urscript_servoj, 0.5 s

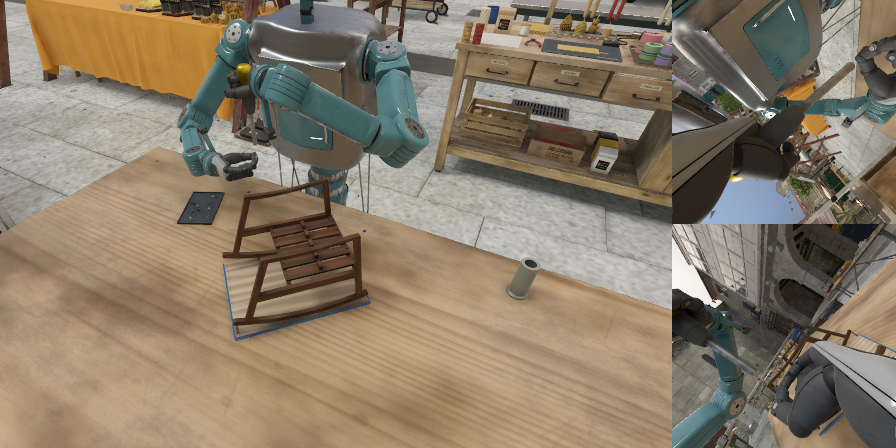R joints 44 26 -52 96 140 -33 4, 452 58 196, -49 84 23, 86 51 0, 0, tips 18 40 106, 19 53 107, 6 45 65. L joints 83 31 -48 94 140 -69 -141, 475 -5 382, 26 -96 -11, 97 25 6, 0, tips 36 -63 103, 20 -36 71, 5 -35 70. Torso joints 218. Base. Camera 1086 590 678, -68 -34 -65, -46 89 1
servoj([0.7741, 0.4590, -0.9106, 1.6761, 2.4444, -0.5814, 0.0730]) # right
rq_move(255) # right
set_thumb([0.018, 0.040, 0.106]) # right
set_index([0.019, 0.053, 0.107]) # right
set_middle([0.006, 0.045, 0.065]) # right
servoj([1.4409, 0.5463, -0.8321, 1.6455, 2.4489, -1.2092, -2.4661]) # left
rq_move(255) # left
set_thumb([0.036, -0.063, 0.103]) # left
set_index([0.020, -0.036, 0.071]) # left
set_middle([0.005, -0.035, 0.070]) # left
set_torso([0.218])
set_base([0.000, 0.000, 0.0000])

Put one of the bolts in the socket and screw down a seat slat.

servoj([0.7333, 0.4804, -0.9080, 1.7489, 2.4130, -0.4594, 0.0740]) # right
set_thumb([0.018, 0.043, 0.104]) # right
set_index([0.019, 0.051, 0.106]) # right
set_middle([0.006, 0.044, 0.066]) # right
servoj([1.3597, 0.5312, -0.7981, 1.6474, 2.4047, -1.2388, -2.4960]) # left
set_thumb([0.034, -0.065, 0.102]) # left
set_index([0.022, -0.047, 0.056]) # left
set_middle([0.006, -0.046, 0.057]) # left
set_torso([0.219])
